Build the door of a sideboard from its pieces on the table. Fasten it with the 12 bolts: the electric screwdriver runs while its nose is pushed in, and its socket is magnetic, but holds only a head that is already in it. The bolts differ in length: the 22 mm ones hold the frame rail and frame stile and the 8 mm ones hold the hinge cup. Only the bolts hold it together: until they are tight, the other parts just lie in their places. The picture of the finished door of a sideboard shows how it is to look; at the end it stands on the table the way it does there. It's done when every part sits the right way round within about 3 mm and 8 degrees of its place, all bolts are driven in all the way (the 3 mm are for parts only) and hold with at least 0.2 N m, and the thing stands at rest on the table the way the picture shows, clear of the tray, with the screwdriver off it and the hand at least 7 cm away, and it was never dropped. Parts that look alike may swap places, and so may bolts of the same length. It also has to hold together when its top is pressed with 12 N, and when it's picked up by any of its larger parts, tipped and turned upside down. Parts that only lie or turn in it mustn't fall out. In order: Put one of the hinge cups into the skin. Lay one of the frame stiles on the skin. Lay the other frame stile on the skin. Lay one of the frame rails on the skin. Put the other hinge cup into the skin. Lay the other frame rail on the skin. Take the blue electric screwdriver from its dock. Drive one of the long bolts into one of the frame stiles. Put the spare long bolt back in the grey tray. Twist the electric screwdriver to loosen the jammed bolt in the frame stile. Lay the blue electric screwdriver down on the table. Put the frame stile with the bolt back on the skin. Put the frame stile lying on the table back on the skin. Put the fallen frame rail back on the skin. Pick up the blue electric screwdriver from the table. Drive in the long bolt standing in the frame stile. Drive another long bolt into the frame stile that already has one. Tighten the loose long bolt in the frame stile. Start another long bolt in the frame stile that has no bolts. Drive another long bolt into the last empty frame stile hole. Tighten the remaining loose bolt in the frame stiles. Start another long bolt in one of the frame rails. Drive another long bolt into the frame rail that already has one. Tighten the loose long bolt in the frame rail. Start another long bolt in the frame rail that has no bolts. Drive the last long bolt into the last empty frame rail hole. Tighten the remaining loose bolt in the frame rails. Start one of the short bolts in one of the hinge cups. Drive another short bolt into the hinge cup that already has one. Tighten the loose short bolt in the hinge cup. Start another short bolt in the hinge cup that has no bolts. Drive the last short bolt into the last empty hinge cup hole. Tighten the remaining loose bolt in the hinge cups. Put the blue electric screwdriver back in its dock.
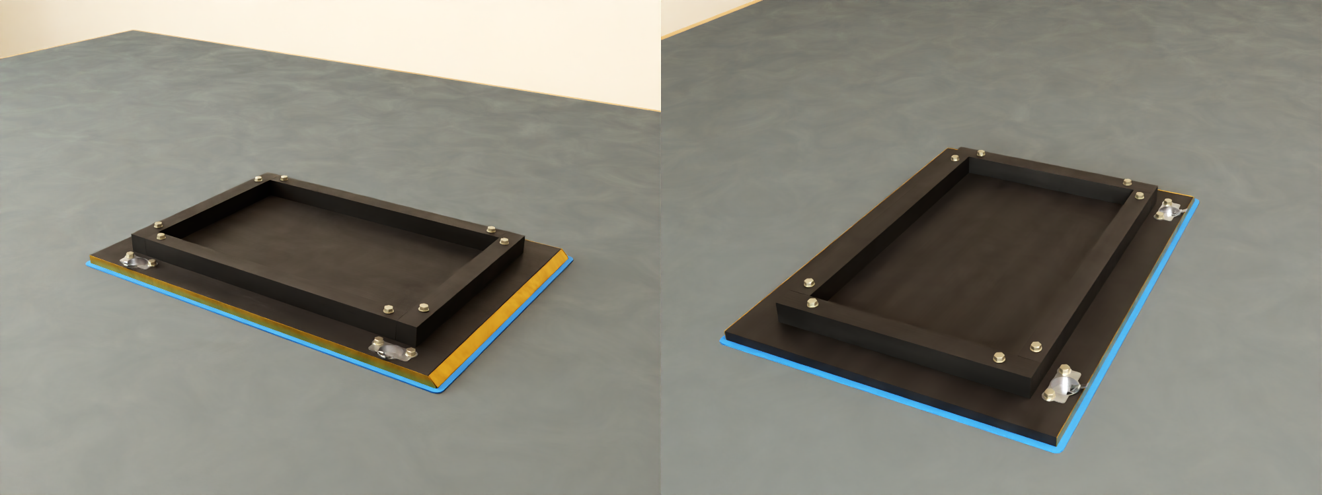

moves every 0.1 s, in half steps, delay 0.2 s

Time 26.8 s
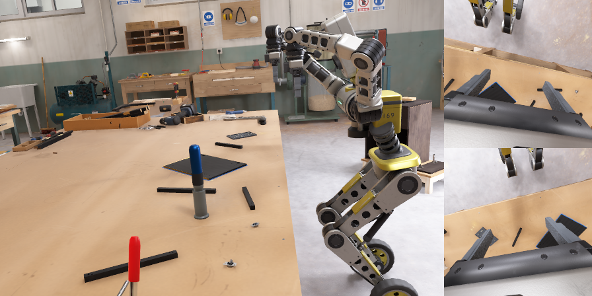C515 R562543714500600500488500401110e602522764 L570549623501600500488500401110e619514575

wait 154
R500502500 L500502500
Re498492507 Le499490496
Re498484513 Le498482491
Re497480515 Le498478489
Re497480515 Le498476489
Re497478515 Le498474489
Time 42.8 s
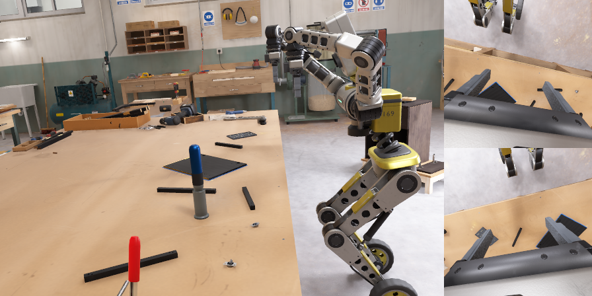C515 R562543714500600500488500401110e602520766 L570549623501600500488500401110e619512574

Re497476515 Le495474488
Re496478514 Le495474488
R500500500e496480511 Le498476491
L500498500
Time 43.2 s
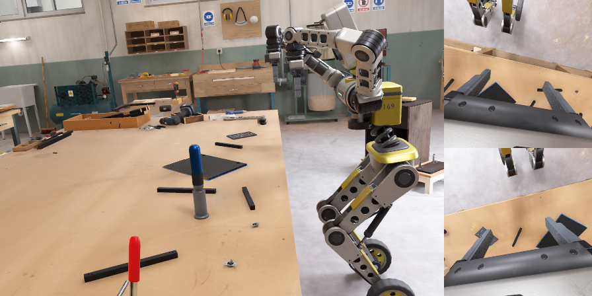C515 R562543714500600500488500401110e601515769 L570549623501600500488500401110e618507571

R500498500e500488506 Le499488496
hold
hold
hold
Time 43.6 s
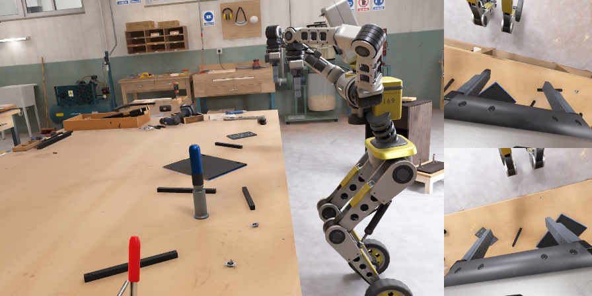C515 R562543714500600500488500401110e601512770 L570549623501600500488500401110e618503570

hold
hold
hold
R500500500
hold
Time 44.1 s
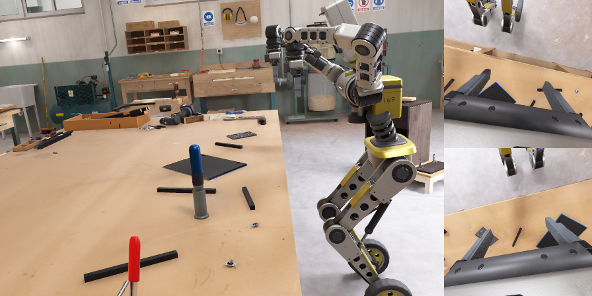C515 R562543714500600500488500401110e601511771 L570549623501600500488500401110e617503570

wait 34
L499500498500498500500
L498504489500494500500
L494510471500484503500
L489518451500470503500
L486526435500458503500e513542460
L487538424500450503500
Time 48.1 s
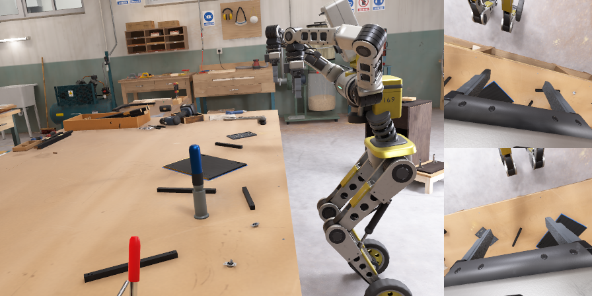C515 R562543714500600500488500401110e601511771 L569549621500600500491500400110e618504568

L489552417500444503500e516570449
L490564416500440503500
L493574422500436500500
L496584435502438499500e508598461
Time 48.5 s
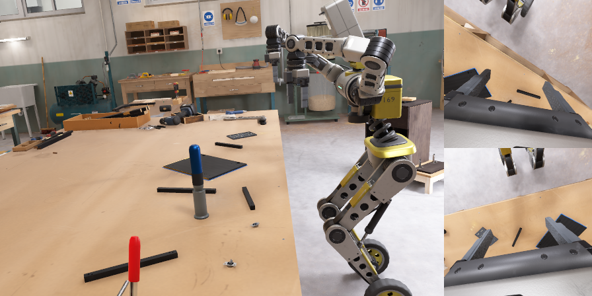C515 R562543714500600500488500401110e601511771 L566557605498600500529500404110e622515559

L498590449502440499500
L498592464500444497500
L499586480500450497500
L498578494500458497500
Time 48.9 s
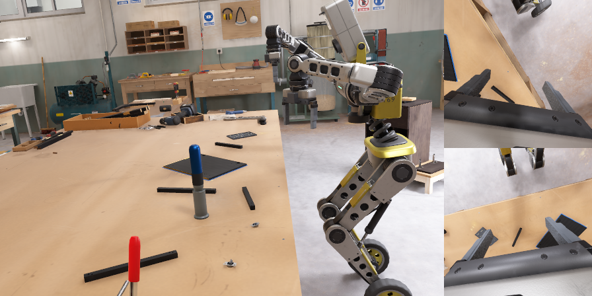C515 R562543714500600500488500401110e601511771 L565575591498600500568501427110e624536550

L498568504499466498500e490570501
L498554510499474498500e490558504
L498538513500482500500e491546505
L498524507500488500500
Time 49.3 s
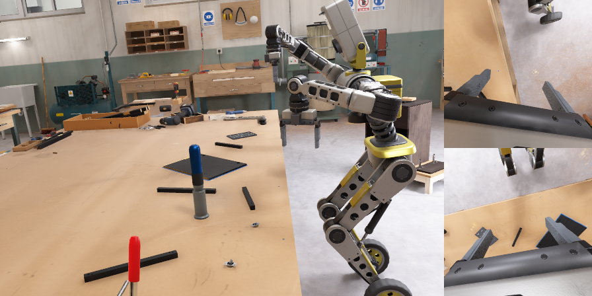C515 R562543714500600500488500401110e601511771 L565590588500600500586500450110e622555549

L500510503
hold
hold
hold
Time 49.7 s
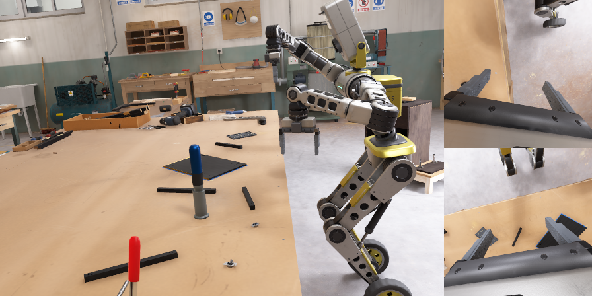C515 R562543714500600500488500401110e601511771 L564597590500600500592500461110e621561550

L500500500
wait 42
B500500502
R499500496500498500500 L505500496500498500500e503512500 B500500508
R495500488500496500500 L509500489500496500500 B500500515
R494500481500496500500 L517502483500496500500e509554508 B500500523
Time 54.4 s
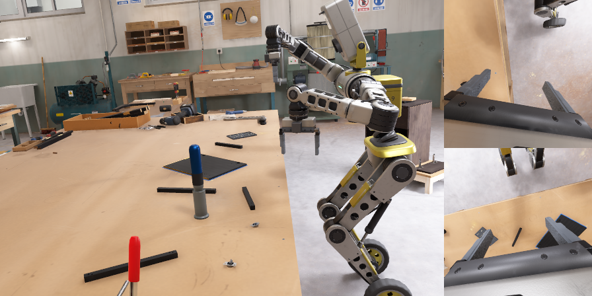C515 R562543714500600500488500401110e600511771 L565597590500600500592500461110e621561549

R492500478500494500500 L520500480500494500500 B500500530
R492500478500494500500 L523500480500492500500 B500500537
R494500478500494500500 L521500482499494498500e521520503 B500500543
R496500477500494500500 L522502483499494498500e526500499 B500500550
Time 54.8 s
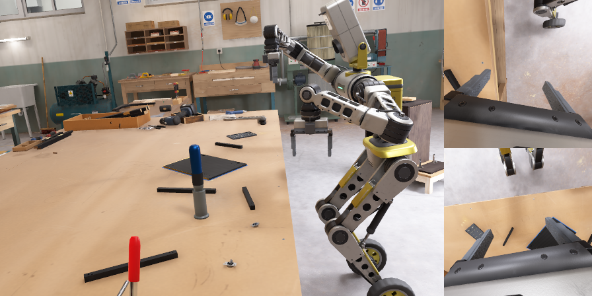C515 R558543703500600500500500400110e593511764 L575597580500600500596500472110e631570549

R497500479500492500500 L539532496500498484500e528496499 B500500556
R496500480 L546554510505504475500e524498500 B500500561
R497500481500494500500 L529536515 B500500566
R498502483 L508510512503504497500 B500500571
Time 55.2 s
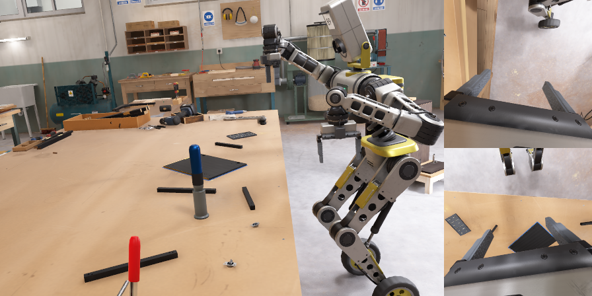C515 R555543683500600500520500402110e580511750 L598602568507600501599493489110e655573548

R501500483500496500500 L501502510504504502500 B500500575
R503500485498496501500 L501504510504502502500 B500500578
R502500487498496501500 L499504508504502502500 B500500581
R502500490500496500500 L499502508 B500500583
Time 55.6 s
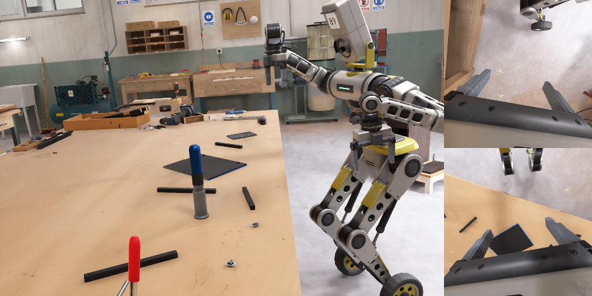C515 R556543658501600500543500410110e566510729 L624605561509599507599490507110e683574551

R503500492 L500502506 B500500584
R503500495500498500500 L500502506501502502500 B500500585
R502500496 L498502504 B500500586
L500502503 B500500586
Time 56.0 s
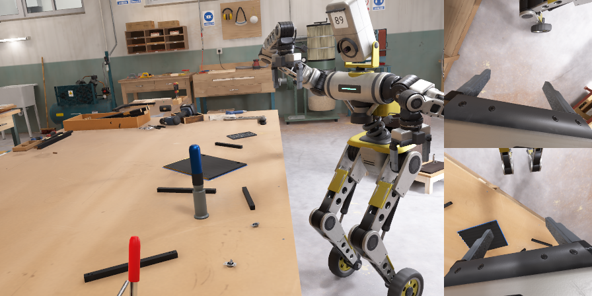C515 R564543632500600501566500425110e556510703 L652605558506599510595491530110e712575562

B500500585
L502500499 B500500583
R498498504 L500498497 B500500581
R497498505 L502496496500498497500 B500500578
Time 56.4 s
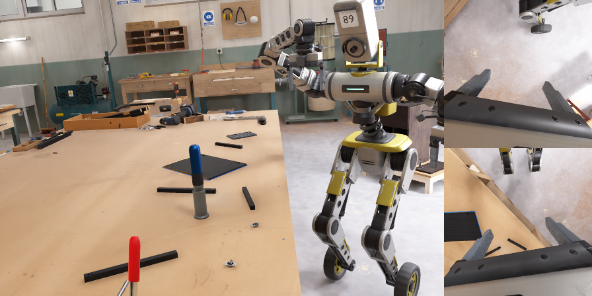C515 R579543610500600500583500444110e552510677 L682606562503599511585492553110e739576581

R492500507498502501500 L503496495 B500500575
R491500508500504500500 L503498495499498496500 B500500570
R491500508500504500500 L506498495 B500500566
R489500509500504500500 L506496495499498496500 B500500561
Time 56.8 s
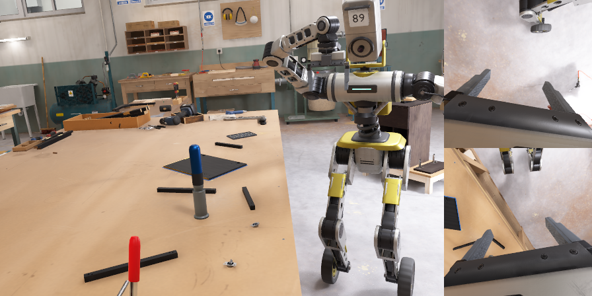C515 R594543595500600500593500463110e554510654 L708605570501599512570491571110e759575602

R488500508500504500500 L508496493499498496500 B500500555
R484500509500506500500 L508496493499496496500 B500500549
R484500509500506500500 L506482482493496498500 B500500543
R482500510500506500500 L499452459479496503500e496496483 B500500537
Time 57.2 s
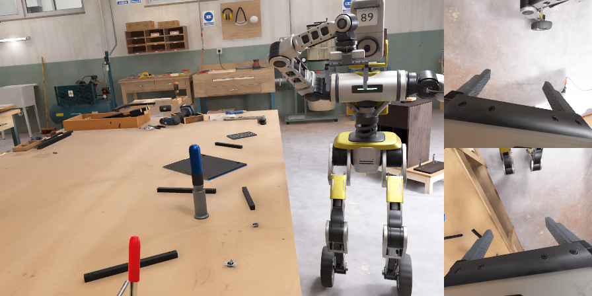C515 R606543588500600500597500476110e558511637 L725604578502599511556490582110e771573622

R482500510500506500500 L490454455480498504500e492500475 B500500530
R479500510500506500500 L482480470491502502500e493498474 B500500522
R479500510500506500500 L479500481499506498500e497486476 B500500515
R478502511500506500500 L477502483500508500500 B500500508
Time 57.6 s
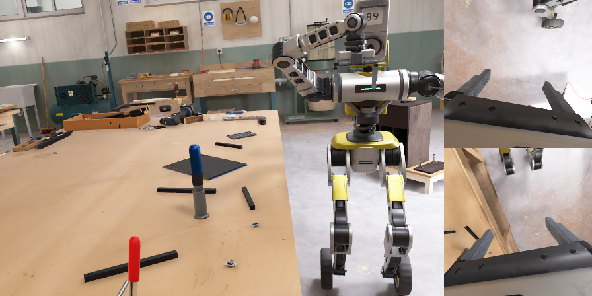C515 R612543585500600500598500483110e559511628 L736597580500600501544499590110e776573632

R479500510500506500500 L477500483500508500500e504462480 B502500502
R481500509500506500500 L478500484500506500500 B506500500
R488500505e491496511 L484500488 B513500500
R494500502 B521500500
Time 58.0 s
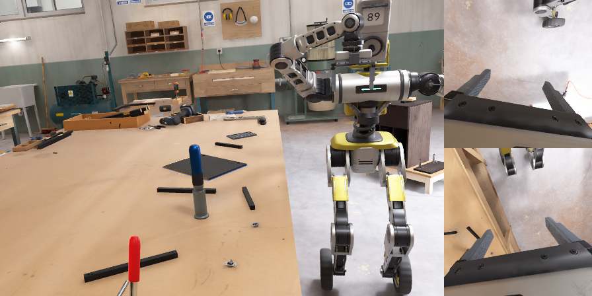C515 R610543585500600500598500480110e557512628 L733597578501600501547499588110e777567630

L496500495498502501500e501486502 B527500500
L497502497 B533500501
L500500500500500500500 B539500501
B545500500
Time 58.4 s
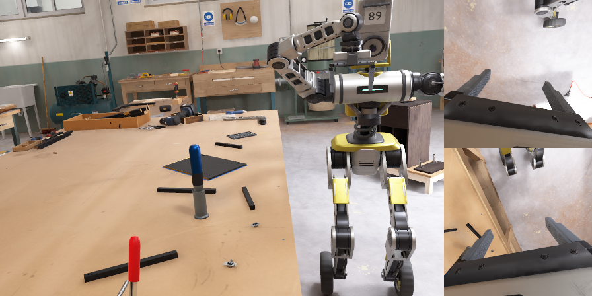C515 R606543577500600500598500479110e554511622 L730597568500600500548500588110e776562621

B551500500
B555500501
B559500501
B563500501
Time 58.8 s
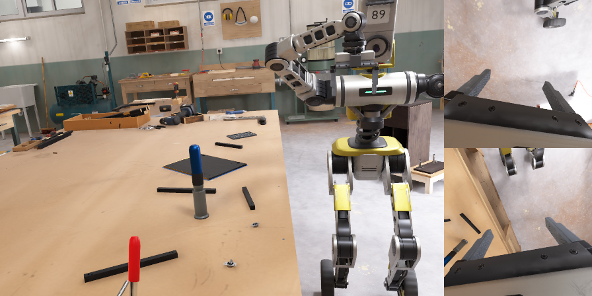C515 R603543560500600500598500479110e550511604 L727597551500600500547500588110e772561604

B567500501
B570500501
B572500500
B573500500
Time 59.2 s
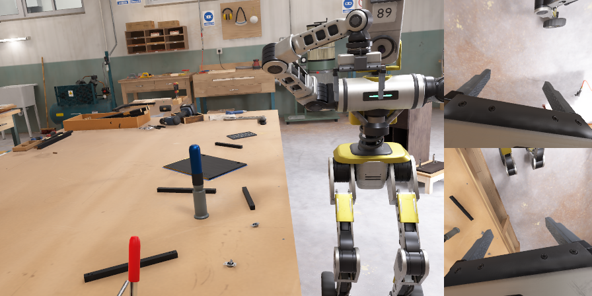C515 R597543530500600500598500480110e545511577 L721597522500600500547500588110e767561578

B574500501
B574500501
L503500500 B574500501
B573500501
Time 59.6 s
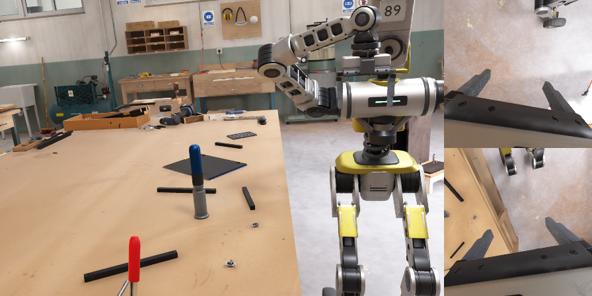C515 R591543504500600500598500480110e538511547 L715597495500600500547500588110e760561548

L500500500 B572500501
B569500501
B567500501
B563500501
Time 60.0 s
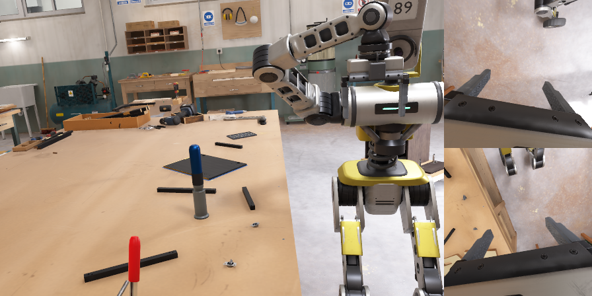C515 R584543469500600500598500480110e532511516 L708597461500600500547499588110e754561518

R500500500500502500500 L499500498 B560500500
B555500500
B550500501
L501500502 B545500501
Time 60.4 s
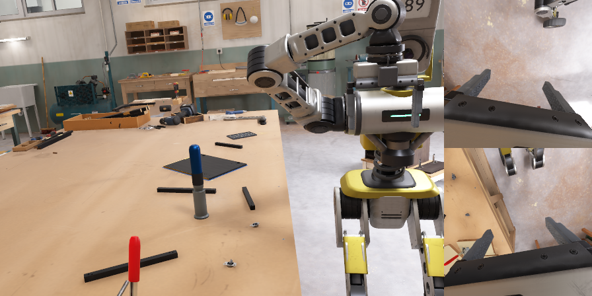C515 R579543443500600500598500479110e526511489 L703597435500600500547500588110e749561491

B539500500
L498500501 B533500500
B527500500
B521500500
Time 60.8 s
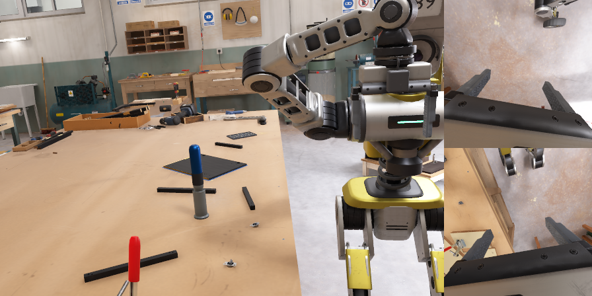C515 R576543425500600500598500479110e523511469 L699598417500600501546499589110e745561472

B514500500
B507500500
R500498503 L500498500 B502500494
R490500506500502500500 L489498491500504500500e489528478 B500500479
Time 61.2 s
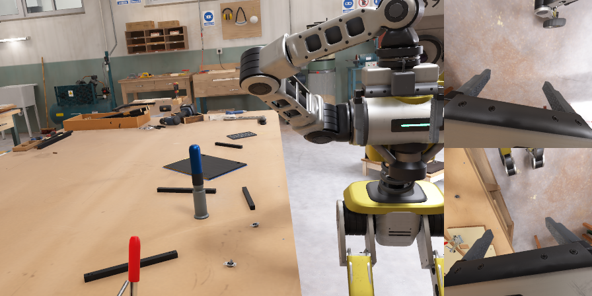C515 R574543417500600500598500480110e521511460 L698598409500600501546499589110e743561463

R473500515500508500500 L470500478500510500500e470566450 B500500461
R460500521500512500500 L454500468500512500500 B500500450
R466500522500512500500 L456500474500512500500e460542445 B500500449
R485500513 B500500460
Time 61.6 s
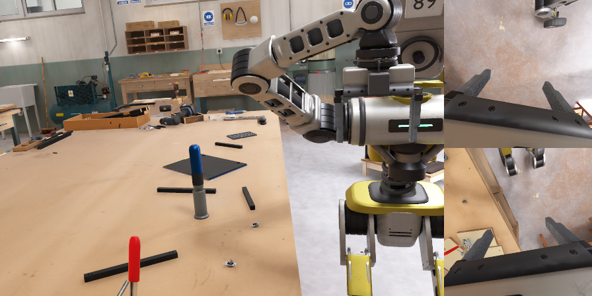C515 R567543421499600500596501472110e516512467 L689597403500600500554500584110e737567451

R507500496500498500500 L511500504500498500500 B500500478
R527498479500490500500 L538500517500490500500e535472541
R535500473500488500500 L549502523500488500500
R529502478500490500500 L538500520500490500500
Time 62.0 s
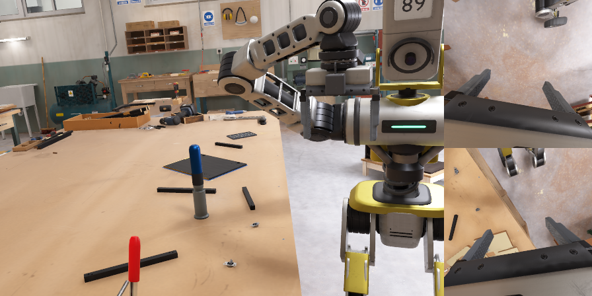C515 R554543430500600500590500457110e510513483 L673597393500600501566499575110e725572432

R514502488500494500500 L519500510500494500500
R503500495 L507498505
Le504490505
hold
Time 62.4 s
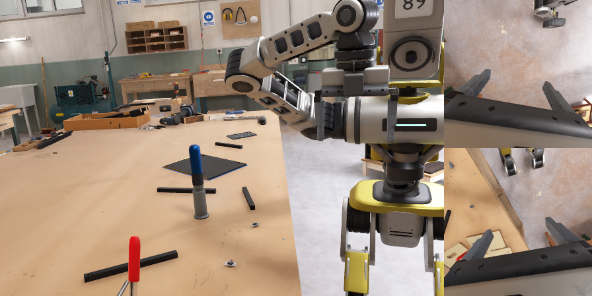C515 R559543426500600500593500463110e514511478 L680597397500600501561499579110e733563441

R500500500 Le499506498
hold
hold
R500500500
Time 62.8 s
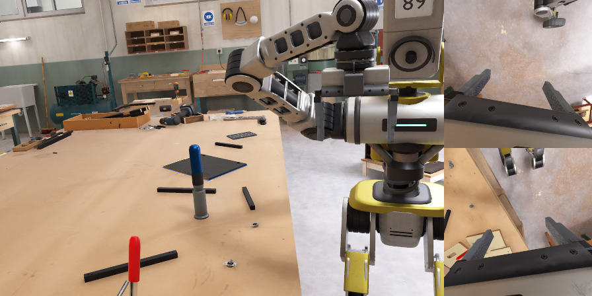C515 R559543426500600500593500463110e514511477 L680597397500600501561499579110e733562441

hold
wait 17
R498502501500500500460
R490506506500502500460e493494514
R475514511500506500460e485492529
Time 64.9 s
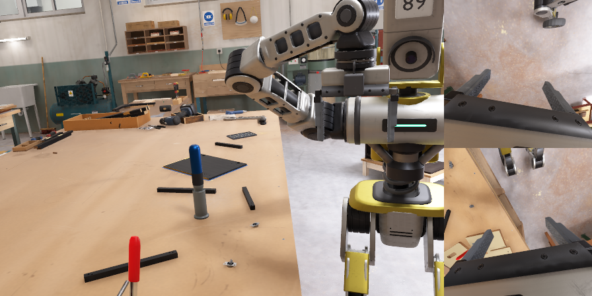C515 R559543426500600500593500463110e514512477 L680597397500600501561499579110e733562441

R456526520500510500475
R440538525500514500500
R427544532500516500500
R421546534500518500500e452536560
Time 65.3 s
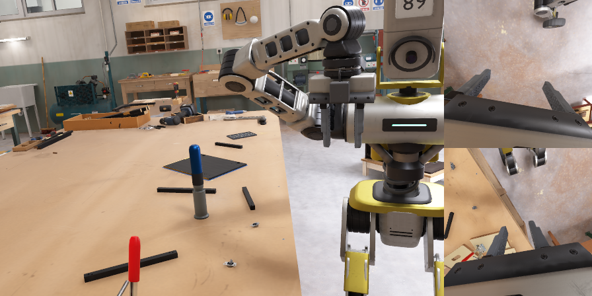C515 R554546428500600500591500460045e510512482 L680597397500600501561499579110e733562441

R418548537500518500500
R418550537500518500500
R417550535501518502500
R417550535501518502500
